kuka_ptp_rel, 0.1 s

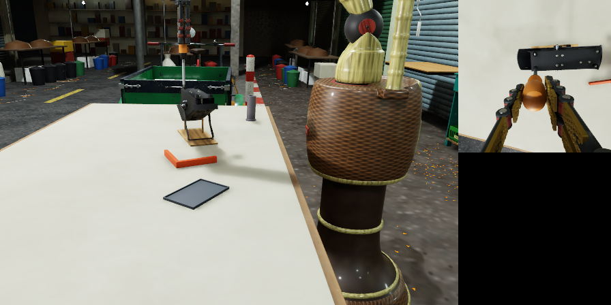R joints 5 23 13 79 -1 65 -26, 680 -59 362, 1 -2 -100, -37 93 -2, 36. Torso joints 239. Base. Camera 436 1399 400, 4 -95 -31, -100 -5 1

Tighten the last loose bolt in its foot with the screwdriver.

PTP_REL {A1 -0.01, A2 0.00, A3 0.04, A4 0.04, A5 0.00, A6 -0.08, A7 0.01}
GRIP(20.0)
